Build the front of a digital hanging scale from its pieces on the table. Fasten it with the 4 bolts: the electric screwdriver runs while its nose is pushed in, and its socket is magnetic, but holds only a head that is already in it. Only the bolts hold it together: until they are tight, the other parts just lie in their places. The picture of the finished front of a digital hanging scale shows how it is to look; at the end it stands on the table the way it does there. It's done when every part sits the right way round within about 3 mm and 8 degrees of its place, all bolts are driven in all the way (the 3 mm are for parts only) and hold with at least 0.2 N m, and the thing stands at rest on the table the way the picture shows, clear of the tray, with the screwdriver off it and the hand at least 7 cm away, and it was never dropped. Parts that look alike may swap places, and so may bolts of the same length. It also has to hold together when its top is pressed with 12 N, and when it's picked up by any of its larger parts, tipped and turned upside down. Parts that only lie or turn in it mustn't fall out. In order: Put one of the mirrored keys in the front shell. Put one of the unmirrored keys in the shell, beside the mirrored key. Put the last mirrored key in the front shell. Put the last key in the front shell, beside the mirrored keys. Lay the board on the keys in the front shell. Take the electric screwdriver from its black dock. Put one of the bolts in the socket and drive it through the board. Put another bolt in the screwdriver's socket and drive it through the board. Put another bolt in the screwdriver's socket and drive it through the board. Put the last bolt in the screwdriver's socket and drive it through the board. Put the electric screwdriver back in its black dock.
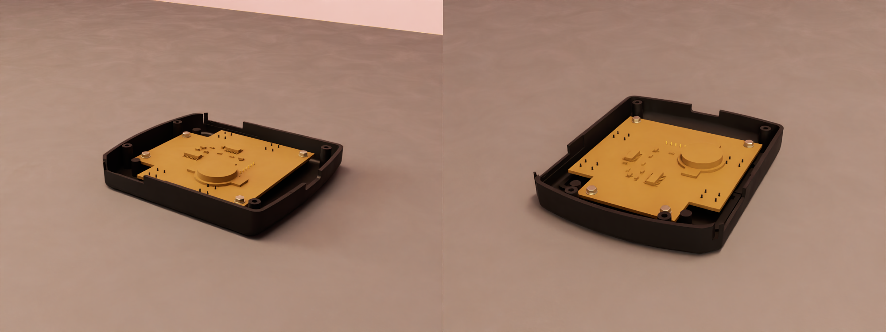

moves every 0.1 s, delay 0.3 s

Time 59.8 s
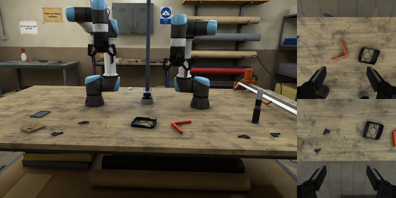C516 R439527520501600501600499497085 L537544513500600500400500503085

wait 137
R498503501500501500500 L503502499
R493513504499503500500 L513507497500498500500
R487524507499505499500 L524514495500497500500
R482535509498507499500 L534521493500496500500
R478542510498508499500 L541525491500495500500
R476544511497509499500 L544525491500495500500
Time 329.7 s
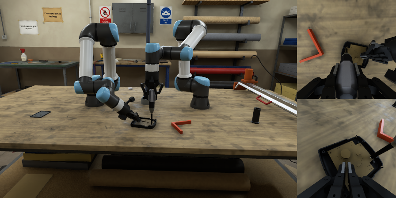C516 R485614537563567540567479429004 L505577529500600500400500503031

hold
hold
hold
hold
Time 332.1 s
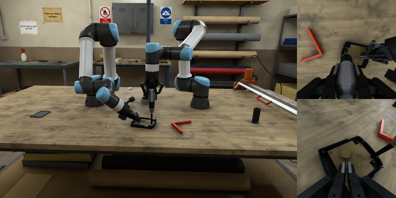C516 R485614537563567540567479429004 L505577529500600500400500503031

hold
hold
hold
hold
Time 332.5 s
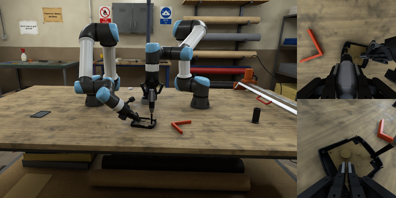C516 R485614537563567540567479429004 L505577529500600500400500503031

hold
hold
hold
hold
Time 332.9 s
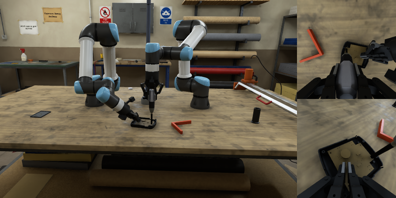C516 R485614537563567540567479429004 L505577529500600500400500503031

hold
hold
hold
hold
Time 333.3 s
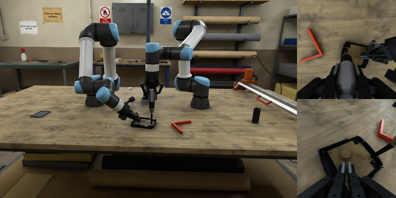C516 R485614537563567540567479429004 L505577529500600500400500503031

hold
hold
hold
hold
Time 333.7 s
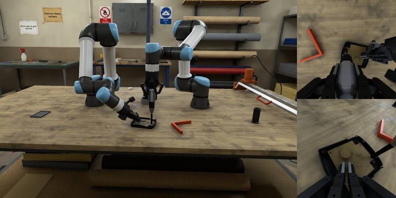C516 R485614537563567540567479429004 L505577529500600500400500503031

L500504500
L500501500
R500503501 L500499500
R500502500 L500498500
